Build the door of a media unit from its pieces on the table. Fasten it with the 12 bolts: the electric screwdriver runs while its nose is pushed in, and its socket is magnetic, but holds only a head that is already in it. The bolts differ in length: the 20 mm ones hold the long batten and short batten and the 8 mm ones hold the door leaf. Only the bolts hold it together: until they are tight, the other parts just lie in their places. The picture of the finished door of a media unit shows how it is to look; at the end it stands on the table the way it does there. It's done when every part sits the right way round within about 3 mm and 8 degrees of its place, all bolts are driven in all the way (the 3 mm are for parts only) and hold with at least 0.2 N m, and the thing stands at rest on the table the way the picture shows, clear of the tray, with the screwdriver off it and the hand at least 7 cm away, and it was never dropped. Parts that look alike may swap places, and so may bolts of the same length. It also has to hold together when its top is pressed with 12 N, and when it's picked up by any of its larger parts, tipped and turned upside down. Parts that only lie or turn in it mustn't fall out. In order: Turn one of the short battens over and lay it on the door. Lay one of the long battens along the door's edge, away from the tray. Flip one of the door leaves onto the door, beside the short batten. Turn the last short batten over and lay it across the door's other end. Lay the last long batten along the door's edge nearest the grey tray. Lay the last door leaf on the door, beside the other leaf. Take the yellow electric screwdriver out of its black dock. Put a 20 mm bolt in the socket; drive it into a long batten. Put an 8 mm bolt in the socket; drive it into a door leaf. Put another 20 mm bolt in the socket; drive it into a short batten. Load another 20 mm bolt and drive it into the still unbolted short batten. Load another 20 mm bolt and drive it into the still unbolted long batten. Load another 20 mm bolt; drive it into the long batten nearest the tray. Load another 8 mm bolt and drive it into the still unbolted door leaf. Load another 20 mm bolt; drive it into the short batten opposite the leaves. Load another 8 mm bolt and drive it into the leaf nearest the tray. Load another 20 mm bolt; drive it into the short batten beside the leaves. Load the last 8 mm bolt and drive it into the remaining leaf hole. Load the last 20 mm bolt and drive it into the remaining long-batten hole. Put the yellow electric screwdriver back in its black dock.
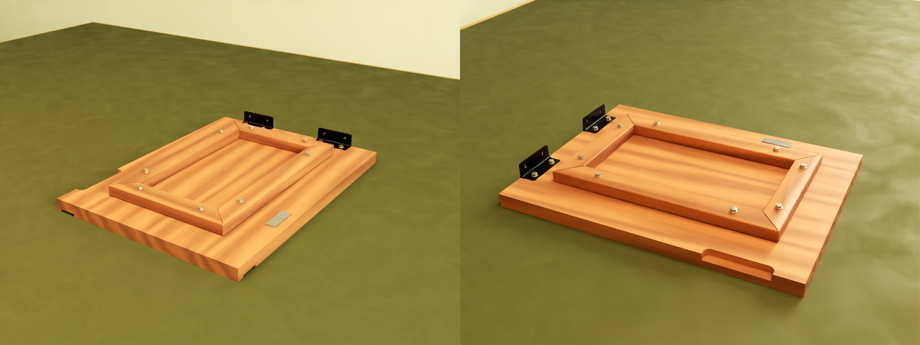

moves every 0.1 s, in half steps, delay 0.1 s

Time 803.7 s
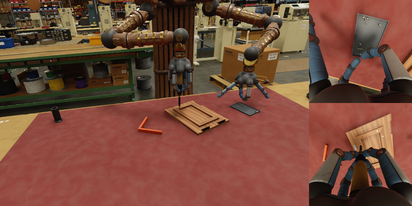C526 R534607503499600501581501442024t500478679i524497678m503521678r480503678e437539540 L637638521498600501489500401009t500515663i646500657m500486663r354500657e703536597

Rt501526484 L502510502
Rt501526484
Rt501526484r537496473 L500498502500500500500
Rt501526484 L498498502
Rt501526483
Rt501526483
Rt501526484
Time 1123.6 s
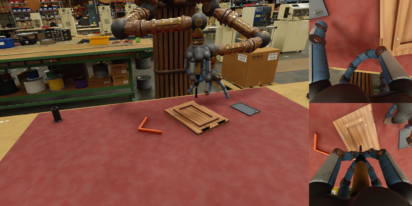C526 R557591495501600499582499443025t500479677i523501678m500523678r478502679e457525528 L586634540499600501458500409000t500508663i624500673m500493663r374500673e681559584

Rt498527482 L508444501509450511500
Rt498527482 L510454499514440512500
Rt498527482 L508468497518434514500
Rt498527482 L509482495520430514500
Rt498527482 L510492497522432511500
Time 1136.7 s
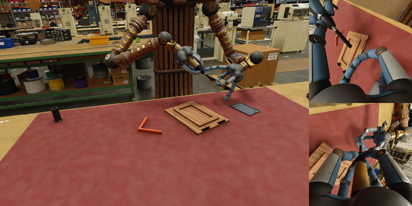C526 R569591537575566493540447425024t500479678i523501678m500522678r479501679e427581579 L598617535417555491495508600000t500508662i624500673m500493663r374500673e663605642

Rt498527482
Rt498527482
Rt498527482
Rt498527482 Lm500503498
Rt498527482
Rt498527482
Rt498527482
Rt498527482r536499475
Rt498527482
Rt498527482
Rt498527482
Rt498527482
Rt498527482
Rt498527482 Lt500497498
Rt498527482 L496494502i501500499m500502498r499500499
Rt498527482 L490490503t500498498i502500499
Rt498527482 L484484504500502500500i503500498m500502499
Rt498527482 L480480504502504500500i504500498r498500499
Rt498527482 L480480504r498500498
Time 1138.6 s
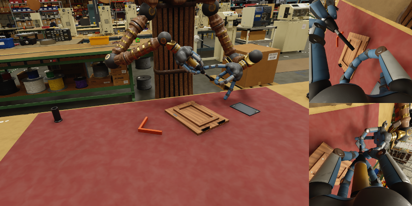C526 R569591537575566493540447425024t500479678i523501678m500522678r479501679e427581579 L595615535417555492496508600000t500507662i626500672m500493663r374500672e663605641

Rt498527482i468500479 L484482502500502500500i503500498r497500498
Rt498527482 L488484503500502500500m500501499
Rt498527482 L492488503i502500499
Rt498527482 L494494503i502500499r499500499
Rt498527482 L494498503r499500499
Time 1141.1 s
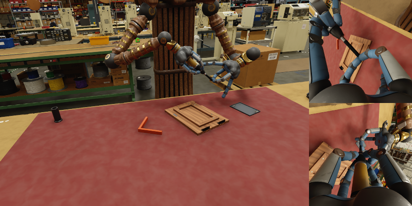C526 R569591537574567493540447425024t500479677i523501678m500522678r479502679e427581579 L591612535417556494497507600000t500507662i631500669m500492663r369500669e662605638

Rt498527481 L498498502
Rt498527482
Rt498527482
Rt498527482 Lt500499499i501500499r499500499
Rt498527482 Li502500499r498500499
Rt498527481 L502500502r498500498
Rt498527481 L506504501i502500499m501501500r498500498
Rt498527481 L512510501i502500499r498500498
Rt498527482 L516514500
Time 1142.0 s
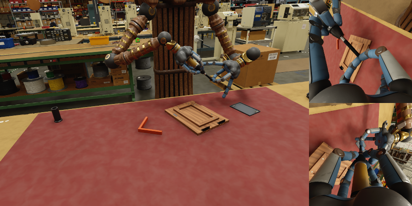C526 R569591537574566493540447425024t500479677i523501678m500522678r479502679e427581579 L592612535417556494497507600000t500508663i634500667m501493663r367500667e661605639

Rt498527482 L522518499i501500499m499502499r498500499
Rt498527482 L522520499i501500499
Rt498527482r537499474 L520516500
Rt498527482 L512508503
Rt498527482 L506504503
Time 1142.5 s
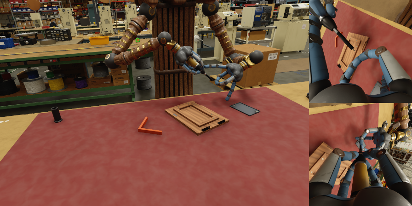C526 R569591537574566493540447425024t500479677i523501678m500522678r479501678e427581579 L597617535417556494497507600000t500507662i636500666m500493663r364500666e662605640

Rt498527482
Rt498527482 Lr499500500
Rt498527482
Rt498527482
Rt498527482 Lr497500497
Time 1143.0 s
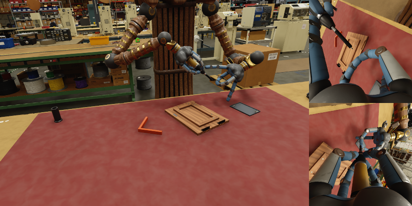C526 R569591537575566493540447425024t500479677i523501678m500522678r479501678e427581579 L598617535417556494497507600000t500507662i636500666m500493663r363500665e662605640

Rt498527482
Rt498527482
Rt498527482
Rt498527482
Rt498527482
Rt498527482
Rt498527482
Rt498527482
Rt498527482m499462473
Rt498527482
Rt498527482
Rt498527482
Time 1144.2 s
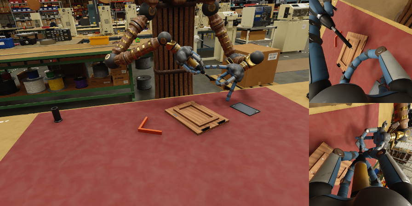C526 R569591537575566493540447425024t500479677i523501678m500522678r479501678e427581579 L598617535417556494497507600000t500507662i636500666m500493663r365500667e662605640

Rt498527482
Rt498527482
Rt498527482
Rt498527482
Rt498527482
Rt498527482
Rt498527482
Rt498527482
Rt498527482
Rt498527482
Rt498527482
Rt498527482
Rt498527482
Rt498527482
Rt498527482
Rt498527482
Rt498527482
Rt498527482
Rt498527482
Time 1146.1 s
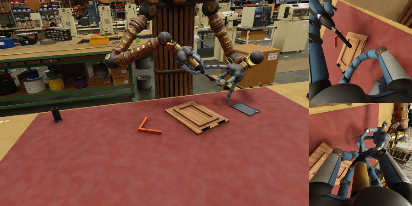C526 R569591537575566493540447425024t500479677i523501678m500522678r479501678e427581579 L598617535417556494497507600000t500507662i636500666m500493663r365500667e662605640

Rt498527482
Rt498527482
Rt498527482
Rt498527482
Rt498527482
Rt498527482i468499479
Rt498527482
Rt498527482
Rt498527482
Rt498527482
Rt498527482i468500479
Rt498527482
Rt498527482
Rt498527482
Rt498527482
Rt498527482
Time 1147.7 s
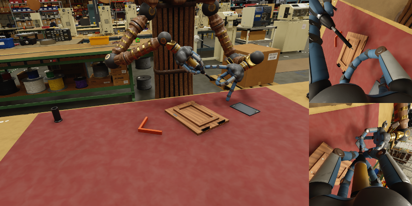C526 R569591537575566493540447425024t500479677i523501678m500522678r479501678e427581579 L598617535417556494497507600000t500507662i636500666m500493663r365500667e662605640

Rt498527482
Rt498527482
Rt498527482m499463473
Rt498527482
Rt498527482
Rt498527482
Rt498527482
Rt498527482
Rt498527482
Rt498527482
Rt498527482
Rt498527482
Rt498527482
Rt498527482
Rt498527482
Rt498527482
Rt498527482
Rt498527482r538499473
Rt498527482
Rt498527482
Rt498527482
Rt498527482
Rt498527482
Rt498527482
Rt498527482
Rt498527482
Rt498527482
Rt498527482
Rt498527482
Rt498527482
Rt498527482
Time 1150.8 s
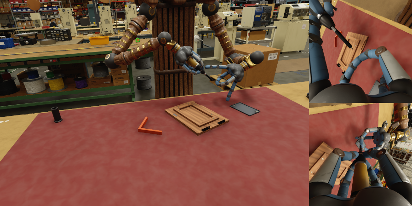C526 R569591537575566493540447425024t500479677i523501678m500522678r479501678e427581579 L598617535417556494497507600000t500507662i636500666m500493663r365500667e662605640

Rt498527482
Rt498527482
Rt498527482
Rt498527482
Rt498527482m498463473
Rt498527482
Rt498527482
Rt498527482r537499474
Rt498527482
Rt498527482
Rt498527482
Rt498527482m499463473
Rt498527482
Rt498527482r538499473
R496496502t498527482 L500498502r497500498
R488496503t498527482 L506498501t500501500i503500497m500499499
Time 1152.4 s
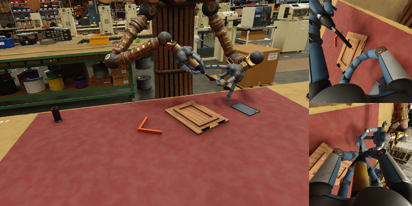C526 R569591537575566493540447425024t500479677i523501678m500522678r479501678e426581579 L598617535417556494497507600000t500507662i636500666m500493663r365500667e662605640

R476496503t498527482r537499474 L514496500t500504501i507500494m500496500r495500496
R460496503t498527482 L524492499498502498500t500505500i509500492m499494500r495500496
R448498500498498502500t498527482 L530490498494504497500i507500495r495500496
R449502492499498506500t498527482r538499473e463474514 L534494498487512493500t500502500m500497501r495500496
R459506479499498510500t498527482 L532500496478520489500i501500499r495500495
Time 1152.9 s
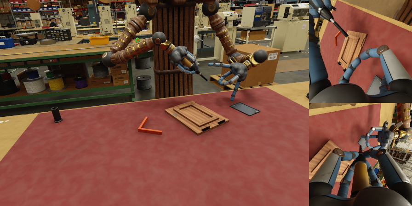C526 R559591537574567493541447426024t500479677i523501678m500522678r479501678e421579585 L604616534418557494500511599004t500512662i646500658m500488662r359500663e664604639

R483510458498496516500t498527482 L527508493468528482500r495500496
R507512443499494522500t498527482i468499479 L523514491459536477500i500500499r496500496
R528514430497494527500t498527482 L517514492457540475500i503500497
R537514423497496529500t498527482e560436376 L513512492459542475500i503500497r495500496
R541514419498494531500t498527482 L513514492458546473500i503500497
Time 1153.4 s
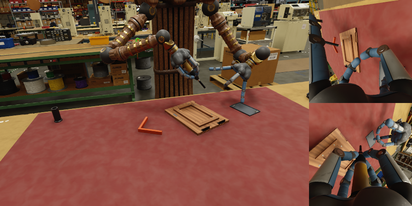C526 R559595522561579495554455429024t500479677i523501678m500522678r479501678e423569569 L610620532429570497535539585005t500512663i641500662m500487663r358500661e673598635

R542512414496492531500t498527482 L515514492458550473500e537466475
R544512412496492533500t498527482 L515514492458554473500i503500497r499500499
R546514412496494533500t498527482e603426405 L515514492460556473500i503500498
R546516412496494533500t498527482 L515516492464556472500
R544516410498492532500t498527482 L515516492468558472500i505500496
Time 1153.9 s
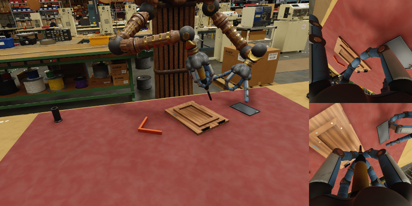C526 R571601498535594498570473434024t500479677i523501678m500522678r479501678e447549539 L615625529448585498579549537005t500512663i640500663m500487663r354500657e682589628

R542518410498492531500t498527482e626442440 L515516492471560473500i505500495e533454460
R540520413498492531500t498527482 L513514490473562473500i504500496
R535522423497494529500t498527482 L513514490477564473500i503500497
R531524436497494523500t498527482 L513514490479566474500i505500496
R519526453496496517500t498527482r538498473e588482491 L513514492483566474500
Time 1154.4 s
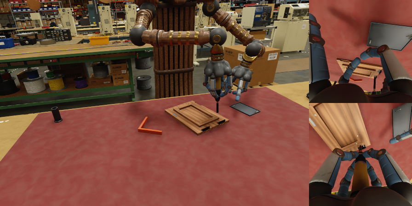C526 R582607475508600500580494440024t500479677i523501678m500522678r479502678e481535525 L620630526470595500592529473005t500512663i642500661m500487663r354500657e690577619

R509526471497498512500t498527482 L511514493487566473500
R502520486t498527482 L509516491489564475500i501500499
R498516498t498527482 L509520493491562477500
R494508501t498527482 L509522495493552479500
R496500502t498527482 L507522495496540484500
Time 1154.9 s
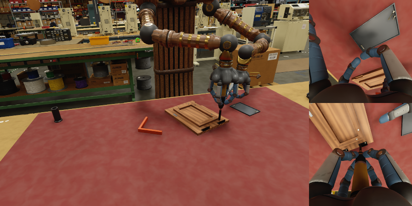C526 R584614469500600500581500441024t500479677i523501678m500522678r479501678e495533524 L625636523493600501562505422005t500512663i646500657m500487663r354500657e694564606

Rt498527482 L504518498499526490500
Rt498527482 L502514502499512494500
Rt498527482 L500508502
Rt498527482
Rt498527482 L496498502500500500500
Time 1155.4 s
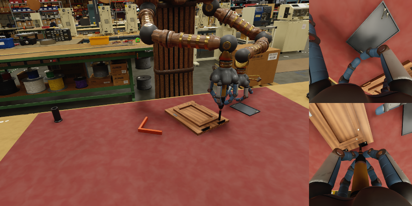C526 R584614469500600499581499441024t500479677i523501678m500522678r479501678e495533524 L626640523500600500548500412005t500512663i646500657m500487663r354500657e693561602

Rt498527482i468500479
Rt498527482m498463473
Rt498527482
Rt498527482
Rt498527482
Rt498527482
Rt498527482
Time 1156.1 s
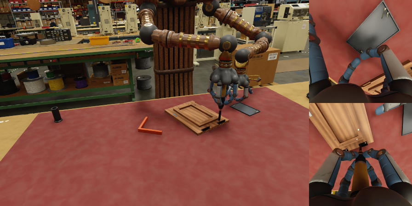C526 R584614469500600499581499441024t500479677i523501678m500522678r479501678e495533524 L626640523500600500548500412005t500512663i646500657m500487663r354500657e693561602

Rt498527482
Rt498527482
Rt498527482
Rt498527482
Rt498527482
Rt498527482
Rt498527482
Rt498527482
Rt498527482
Rt498527482
Rt498527482
Rt498527482
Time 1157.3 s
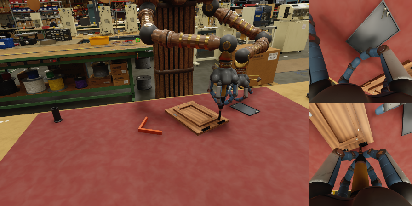C526 R584614469500600499581499441024t500479677i523501678m500522678r479501678e495533524 L626640523500600500548500412005t500512663i646500657m500487663r354500657e693561602

Rt498527482
Rt498527483
Rt498527483
Rt498527483
Rt498527482i468499479m498463474
Rt498527482
Rt498527482
Rt498527482
Rt498527482
Rt498527482
Rt498527482
Rt498527482
Rt498527482
Rt498527482
Rt498527482
Rt498527482
Rt498527482
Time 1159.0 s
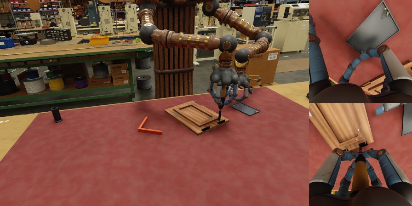C526 R584614469500600499581499441024t500479677i523501678m500522678r479501678e495533524 L626640523500600500548500412005t500512663i646500657m500487663r354500657e693561602

Rt498527482
Rt498527482
Rt498527482
Rt498527482
Rt498527482
Rt498527482
Rt498527482
Rt498527482
Rt498527482
Rt498527482
Rt498527483
Rt498527483
R496498502t498527482
R496502502t498527482
R497504504t498527482
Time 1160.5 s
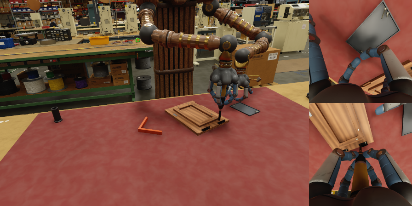C526 R584614469500600499581499441024t500479677i523501678m500522678r479501678e494533524 L626640523500600500548500412005t500512663i646500657m500487663r354500657e693561602

R497504504t498527482
R496502502t498527482
Rt498527482
Rt498527482
Rt498527482
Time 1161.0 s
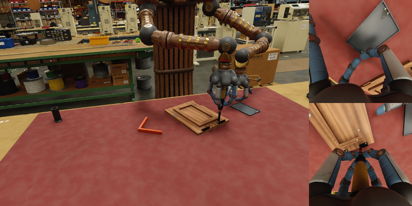C526 R584616470500600499581499441024t500479677i523501678m500522678r479501678e494534524 L626640523500600500548500412005t500512663i646500657m500487663r354500657e693561602

Rt498527482
R496496502t498527482
Rt498527482
Rt498527482
R498496502t498527482
R498498502t498527482
R498500502t498527482m497463474
R498500502t498527482
R498500504t498527482
Rt498527482
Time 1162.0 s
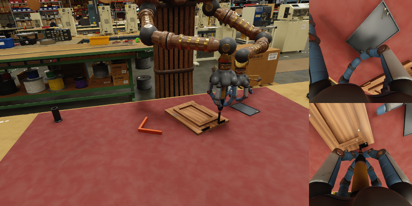C526 R584616470500600499581499441024t500479677i523501678m500522678r479501678e494535525 L626640523500600500548500412005t500512663i646500657m500487663r354500657e693561602

R496500502t498527482r537498474
Rt498527482
Rt498527482r538498473
Rt498527482
Rt498527482
Rt498527482
R498500502t498527482
R498498502t498527482r537498474
R498492502t498527482
R498490502t498527482
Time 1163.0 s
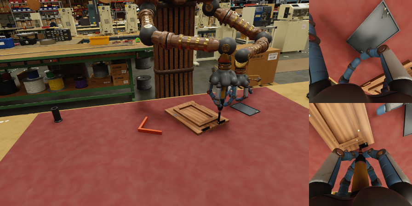C526 R584616470501600499581499441024t500479677i523501678m500522678r479501678e494535525 L626640523500600500548500412005t500512663i646500657m500487663r354500657e693561602

Rt498527482r538498473
R498492502t497527482
Rt497527482
R498496502t497527482
R498500502t497527482
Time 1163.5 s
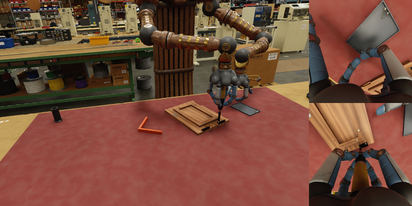C526 R584615470500600499581499441024t500479677i523501678m500522678r479501678e494535524 L626640523500600500548500412005t500512663i646500657m500487663r354500657e693561602

Rt497527482
R498500500t497527482m498464474
Rt497527482
R496498502t497527482
R496498502t497527482
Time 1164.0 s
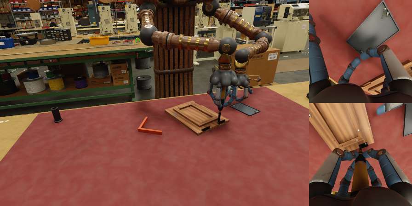C526 R584616470500600500581499441024t500479677i523501678m500522678r479501678e495535525 L626640523500600500548500412005t500512663i646500657m500487663r354500657e693561602

Rt497527482
Rt497527482
Rt497527482
Rt497527482
Rt497527482
Rt497527482
R498498502t497527482
R498500502t497527482
R498502502t497527482
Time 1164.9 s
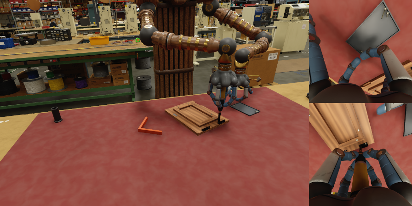C526 R584617470501600499581499441024t500479677i523501678m500522678r479501678e494535525 L626640523500600500548500412005t500512663i646500657m500487663r354500657e693561602

R496502502t497527482
R496502502t497527482
R496506502t497527482
R496508502t497527482
Rt497527482
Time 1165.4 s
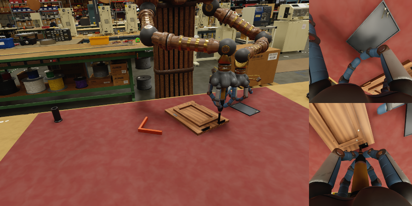C526 R584618470501600499581499441024t500479677i523501678m500522678r479501678e495536525 L626640523500600500548500412005t500512663i646500657m500487663r354500657e693561602

R496506502t497527483r537499474
R498508502t497527482
R498510502t497527482
Rt497527482
R496510502t497527482
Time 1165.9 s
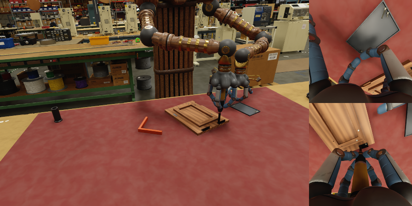C526 R584619470501600499581499441024t500479677i523501678m500522678r479501678e495536525 L626640523500600500548500412005t500512663i646500657m500487663r354500657e693561602

Rt497527482e508500499
R496510502t497527483
R497512504t497527483
Rt497527483
R496514502t497527483m498464475
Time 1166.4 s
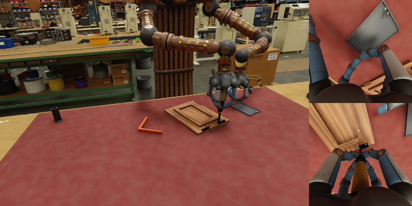C526 R584619470501600499581499441024t500479677i523501678m500522677r479502678e495536525 L626640523500600500548500412005t500512663i646500657m500487663r354500657e693561602

Rt497527483
Rt497527482
R498514502t497527482
Rt497527482
Rt497527482
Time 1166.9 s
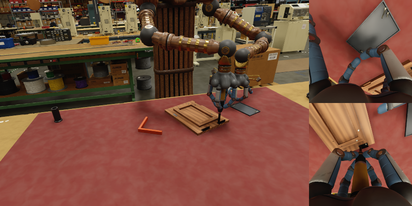C526 R584619469501600500581499441024t500479677i523501678m500522677r479501678e495536525 L626640523500600500548500412005t500512663i646500657m500487663r354500657e693561602

R497514504t497527482
Rt497527482
Rt497527483
Rt497527483
Rt497527483
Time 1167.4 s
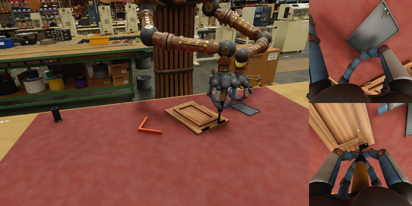C526 R584619469501600499581499441024t500479677i523501678m500522677r479502678e495536525 L626640523500600500548500412005t500512663i646500657m500487663r354500657e693561602

Rt497527482
Rt497527483
Rt497527483
Rt497527483
Rt497527482r537498474
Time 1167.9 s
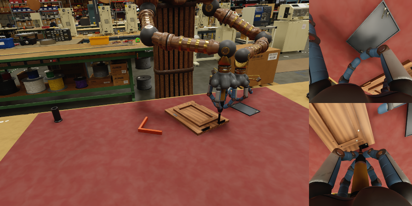C526 R584619469501600499581499441024t500479677i523501678m500522677r479502678e495536525 L626640523500600500548500412005t500512663i646500657m500487663r354500657e693561602

Rt497527482
Rt497527482
Rt497527483
Rt497527483m496464475r538497472
R498510504500500500500t498527482i467504479m491464475r536493473
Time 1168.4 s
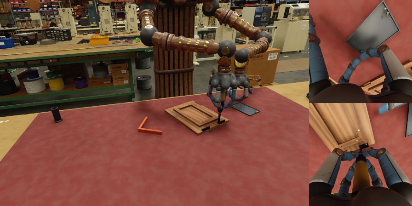C526 R584619469501600499581499442024t500479677i524498678m505522677r481505677e495536525 L626640523500600500548500412005t500512663i646500657m500487663r354500657e693561602

Rt498527482r534494476
Rt498527482r533494477
Rt498527482
Rt498527482r534495476
Rt498527483r535495476
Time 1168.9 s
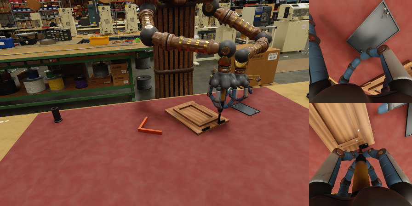C526 R584619469501600499581499442024t500479677i524500678m501522677r480502678e495536525 L626640523500600500548500412005t500512663i646500657m500487663r354500657e693561602

Rt498527483
Rt498527482i467502479
Rt498527482r534495476
Rt498527482
Rt498527482
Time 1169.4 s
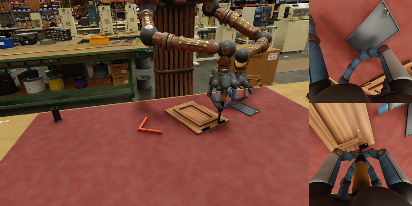C526 R584619469501600499581499442024t500479677i523500678m501522677r480502678e495536525 L626640523500600500548500412005t500512663i646500657m500487663r354500657e693561602

Rt498527482r535495476
Rt498527482m495464475
Rt498527482
Rt498527482r534495476
Rt498527482
Rt498527482i468502479
Rt498527482m495464475r535495476
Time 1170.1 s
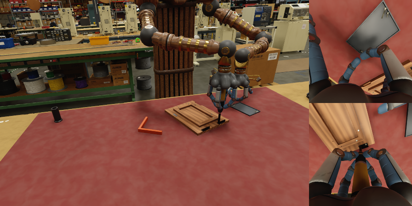C526 R584619469501600499581499442024t500479677i523501678m500522678r479502678e495536525 L626640523500600500548500412005t500512663i646500657m500487663r354500657e693561602

Rt498527482
Rt498527482
Rt498527483r534495477
Rt498527483
Rt498527482
Rt498527482r535496476
Rt498527482
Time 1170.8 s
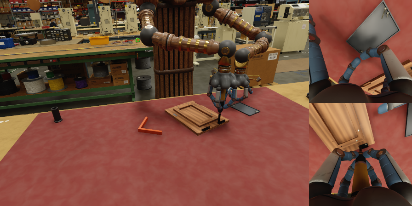C526 R584619469501600499581499442024t500479677i523501678m500522678r479501678e495536525 L626640523500600500548500412005t500512663i646500657m500487663r354500657e693561602

Rt498527483r534496477 L498504500
Rt498527482 L498510500
Rt498527482 L498518500
Rt498527482r535496476 L498522502498498500500
Rt498527482 L498526502498496500500
Rt498527482 L500526500
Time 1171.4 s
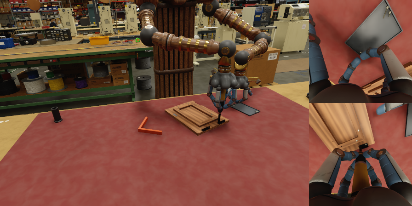C526 R584619469501600500581499442024t500479677i523501678m500522678r479501678e495536525 L626645523499600500549500413005t500512663i646500657m500487663r354500657e692564603

Rt498527482r534496477 L498520500500498500500
Rt498527482 L498514500e495500495
Rt498527482 L498510500
Rt498527482r535496476
Rt498527482
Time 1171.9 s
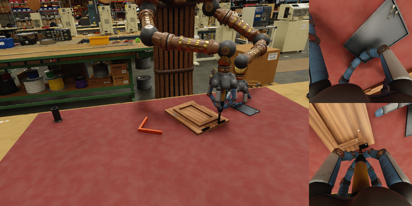C526 R584619469501600500581499441024t500479677i523501678m500522678r479501678e495536525 L626649523499600500550500414005t500512663i646500657m500488663r354500657e692565603

Rt498527483r534496477
Rt498527482 Lm499499501
Rt498527482
Rt498527482i468501479r535496476
Rt498527482
Rt498527482 L498502500t500495500m500504500
Rt498527482r534496477
Rt498527482 Lt500495500m500504501
Rt498527482 Lt500499499m499500500
